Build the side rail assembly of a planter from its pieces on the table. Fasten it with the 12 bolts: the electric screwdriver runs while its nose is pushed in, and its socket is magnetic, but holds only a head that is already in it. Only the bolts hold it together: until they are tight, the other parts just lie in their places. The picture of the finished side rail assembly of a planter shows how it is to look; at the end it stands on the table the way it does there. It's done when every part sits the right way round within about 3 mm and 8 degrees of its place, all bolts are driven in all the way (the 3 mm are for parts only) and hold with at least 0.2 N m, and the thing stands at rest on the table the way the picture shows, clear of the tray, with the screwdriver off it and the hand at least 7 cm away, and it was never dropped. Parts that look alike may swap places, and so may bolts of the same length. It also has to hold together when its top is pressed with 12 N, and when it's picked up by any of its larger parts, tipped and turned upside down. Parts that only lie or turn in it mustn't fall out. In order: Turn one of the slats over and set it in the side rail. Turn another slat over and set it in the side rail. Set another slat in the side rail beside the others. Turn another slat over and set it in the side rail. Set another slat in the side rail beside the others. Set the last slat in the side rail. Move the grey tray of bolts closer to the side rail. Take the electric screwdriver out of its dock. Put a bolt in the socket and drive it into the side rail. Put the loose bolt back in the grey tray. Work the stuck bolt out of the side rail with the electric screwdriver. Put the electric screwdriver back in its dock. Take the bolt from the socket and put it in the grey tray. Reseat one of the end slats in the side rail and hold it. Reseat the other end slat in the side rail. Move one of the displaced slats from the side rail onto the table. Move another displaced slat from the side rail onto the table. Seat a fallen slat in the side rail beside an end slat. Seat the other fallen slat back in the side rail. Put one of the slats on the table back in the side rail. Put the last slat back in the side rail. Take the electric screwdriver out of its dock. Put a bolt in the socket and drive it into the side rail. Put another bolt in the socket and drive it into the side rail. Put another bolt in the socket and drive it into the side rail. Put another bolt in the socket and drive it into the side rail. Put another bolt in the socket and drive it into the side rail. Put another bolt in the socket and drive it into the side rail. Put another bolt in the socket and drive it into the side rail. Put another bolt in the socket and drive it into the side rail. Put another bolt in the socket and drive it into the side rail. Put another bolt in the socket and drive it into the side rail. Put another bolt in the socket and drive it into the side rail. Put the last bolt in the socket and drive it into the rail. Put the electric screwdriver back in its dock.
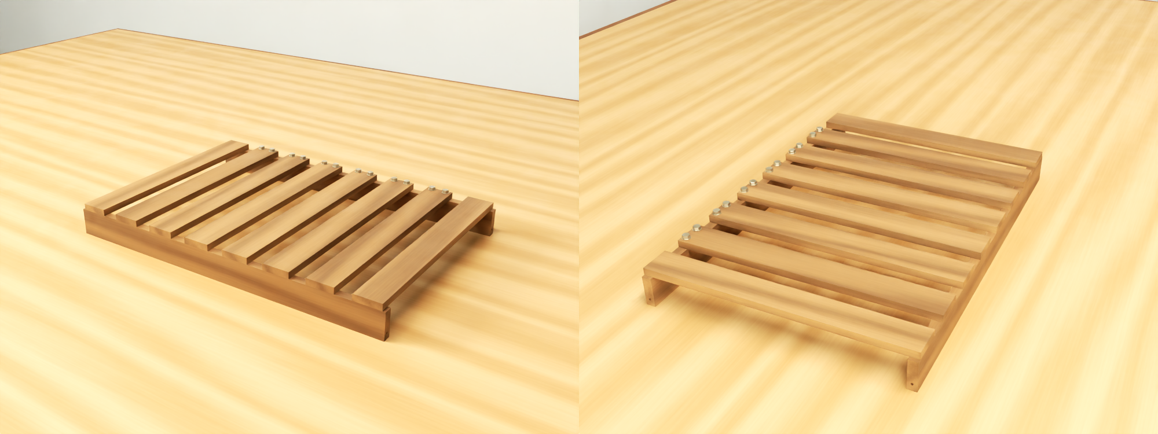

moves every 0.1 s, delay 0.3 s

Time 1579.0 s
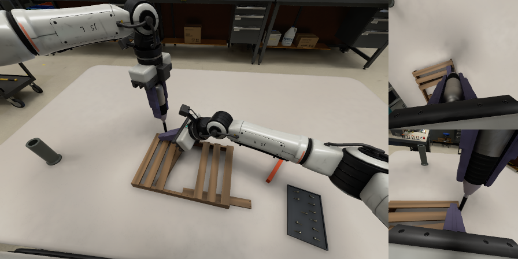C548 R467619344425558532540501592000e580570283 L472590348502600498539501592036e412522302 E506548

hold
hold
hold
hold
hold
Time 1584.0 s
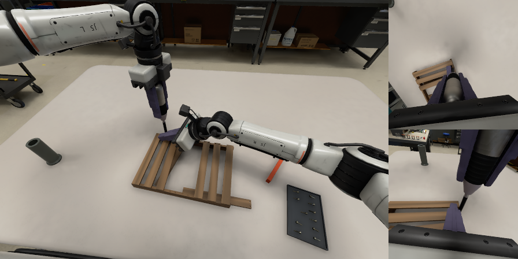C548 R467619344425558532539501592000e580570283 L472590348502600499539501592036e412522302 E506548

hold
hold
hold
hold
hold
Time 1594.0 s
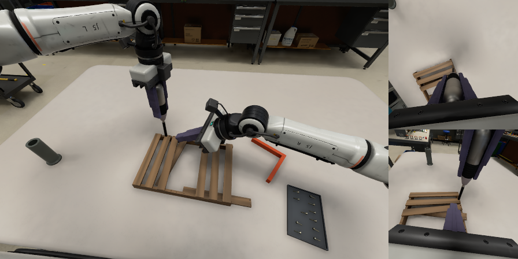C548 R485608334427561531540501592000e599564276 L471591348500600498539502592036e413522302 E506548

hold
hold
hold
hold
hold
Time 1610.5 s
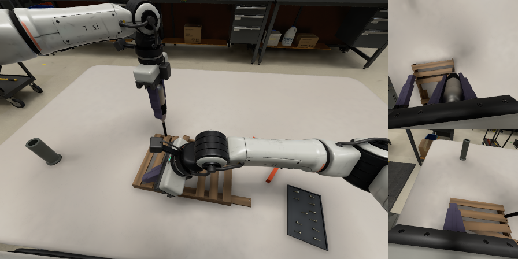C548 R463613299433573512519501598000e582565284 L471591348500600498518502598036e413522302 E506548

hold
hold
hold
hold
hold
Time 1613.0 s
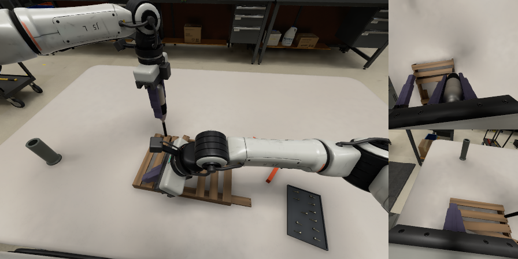C548 R463613299433573512519501598000e582565284 L471591348500600498518502598036e413522302 E506548

hold
hold
hold
hold
hold
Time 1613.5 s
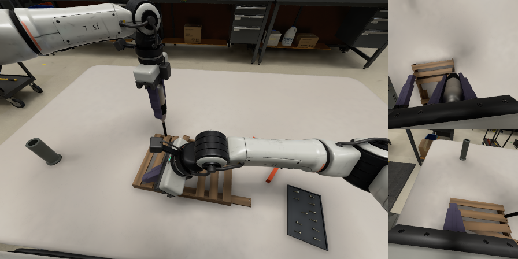C548 R463613299433573512519501598000e582565284 L471591348500600498518502598036e413522302 E506548

hold
hold
hold
hold
R499501500
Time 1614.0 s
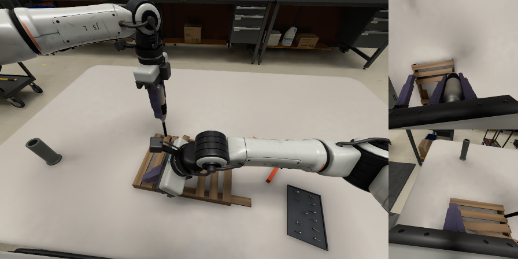C548 R463613299433573512519501598000e582565284 L471591348499600498518502598036e413522302 E506548

R499502500
R499504499
R499507500
R499509500
R500510500
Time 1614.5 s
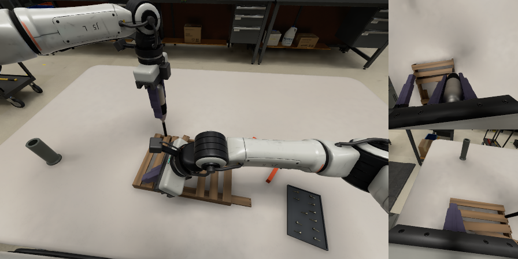C548 R463614299433573512519501598000e581565284 L471591348500600498518502598036e413522302 E506548

R500509500
R500509501
R501509500
R502513500499500499500
R502516500
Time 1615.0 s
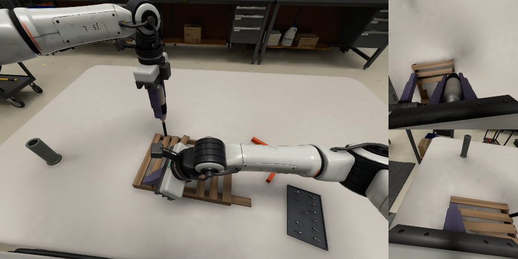C548 R463618299433573512519501598000e581568283 L471591348500600498518502598036e413522302 E506548

R502519500
R502521500
R502523500
hold
hold
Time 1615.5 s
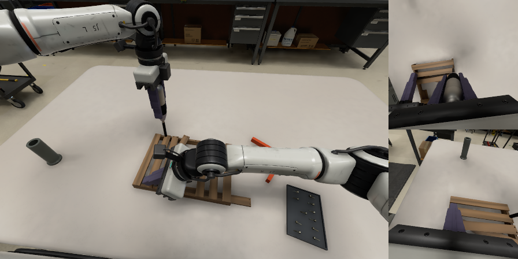C548 R462619300431571513518501598000e582569283 L471591348499600499518501598036e413522302 E506548

hold
L499500501499500500500
hold
hold
hold
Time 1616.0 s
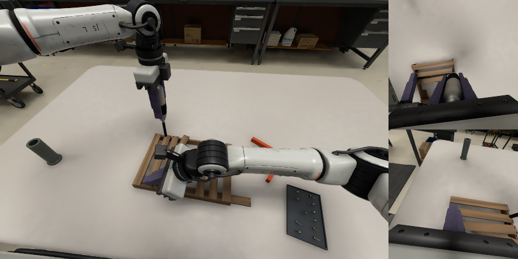C548 R462618300430571513518500598000e582569282 L471591348499600499518501598036e413522302 E506548

hold
hold
hold
hold
hold
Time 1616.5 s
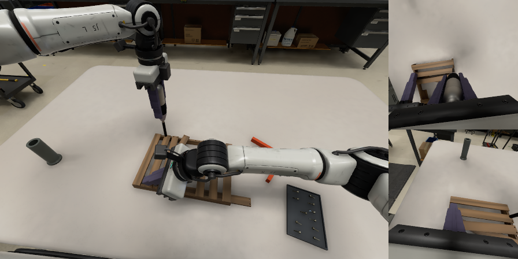C548 R462618300430571513518500598000e582569282 L471591348499600499518501598036e413522302 E506548

hold
hold
hold
hold
hold
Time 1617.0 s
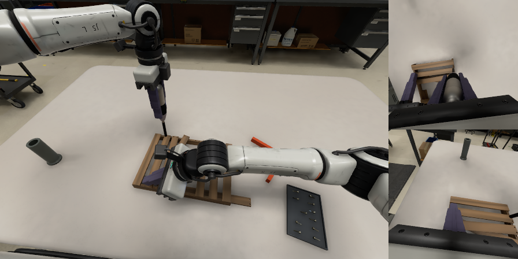C548 R462618300430571513518500598000e582569282 L471591348499600499518501598036e413522302 E506548

hold
R502524500
hold
hold
hold
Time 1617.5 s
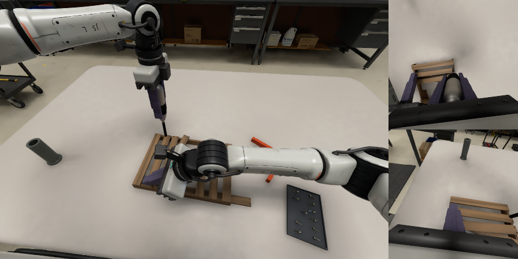C548 R462618300430571513518500598000e582569282 L471591348499600499518501598036e413522302 E506548

hold
hold
hold
hold
hold
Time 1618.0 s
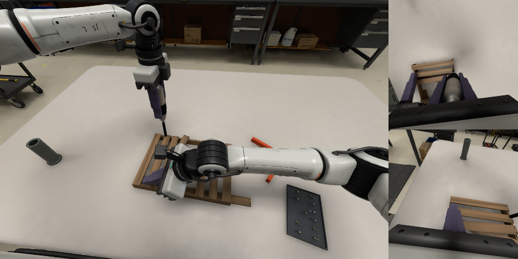C548 R462618300430571513518500598000e582569282 L471591348499600499518501598036e413522302 E506548

hold
hold
hold
hold
hold
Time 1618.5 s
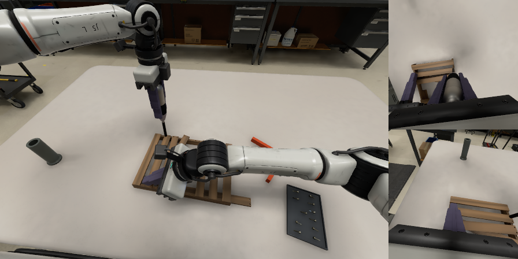C548 R462618300430571513518500598000e582569282 L471591348499600499518501598036e413522302 E506548

hold
hold
hold
hold
hold
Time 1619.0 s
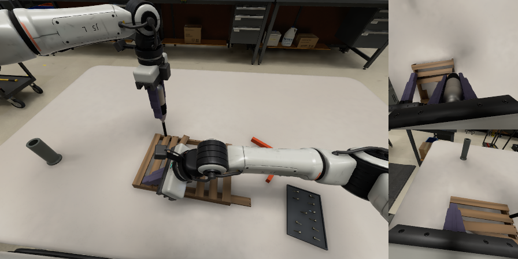C548 R462618300430571513518500598000e582569282 L471591348499600499518501598036e413522302 E506548

hold
hold
hold
hold
hold
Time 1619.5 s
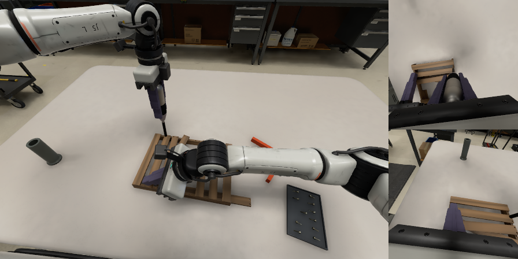C548 R462618300430571513518500598000e582569282 L471591348499600499518501598036e413522302 E506548

hold
hold
hold
hold
hold
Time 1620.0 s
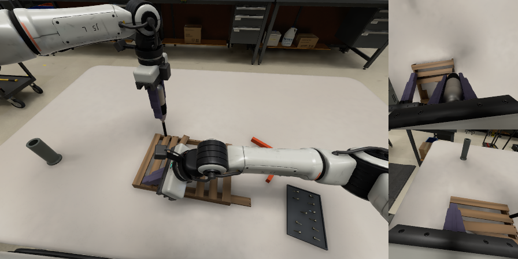C548 R462618300430571513518500598000e582569282 L471591348499600499518501598036e413522302 E506548

hold
hold
hold
hold
L500500501
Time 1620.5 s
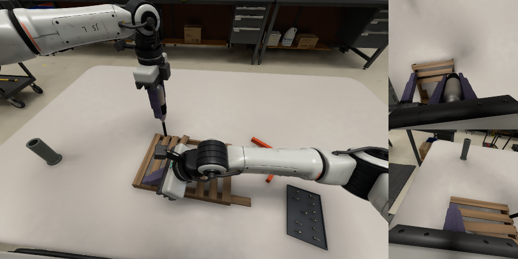C548 R462618300430571513518500598000e582569282 L471591348499600499518501598036e413522302 E506548

L500500504496500501500
L501500507493500501500
L501500506494500501500
hold
hold
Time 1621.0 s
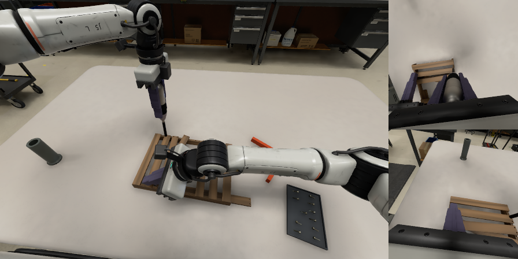C548 R462618300430571513518500598000e582569282 L471591349499600496518504598036e414522303 E506548

hold
hold
hold
hold
hold
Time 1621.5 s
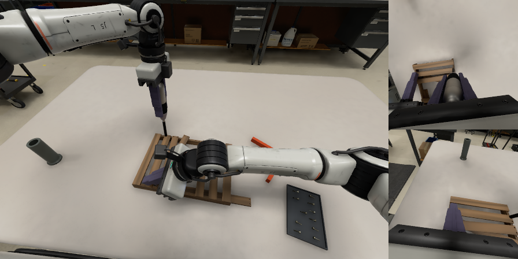C548 R462618300430571513518500598000e582569283 L471591350498600495518506598036e417523304 E506548

hold
hold
hold
hold
hold
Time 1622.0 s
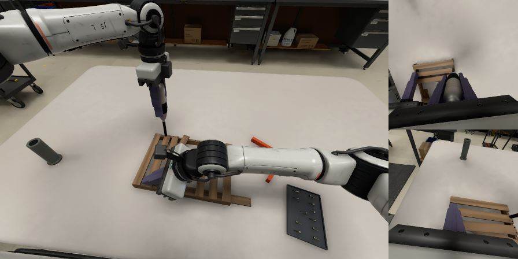C548 R462618300430571513518500598000e582569283 L471591350498600494518506598036e417523304 E506548

hold
hold
hold
hold
hold
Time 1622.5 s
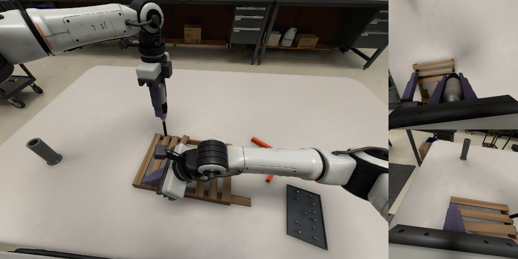C548 R462618300430571513518500598000e582569282 L471591350498600495518506598036e417522304 E506548

hold
hold
hold
hold
hold
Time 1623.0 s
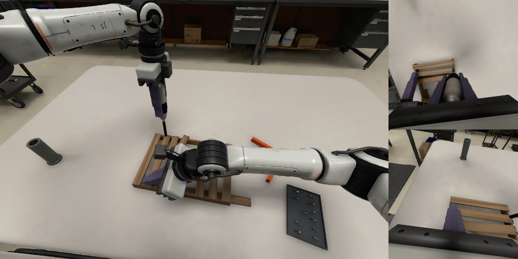C548 R462618300430571513518500598000e582569283 L471591350498600494518506598036e417523304 E506548

hold
hold
hold
hold
hold
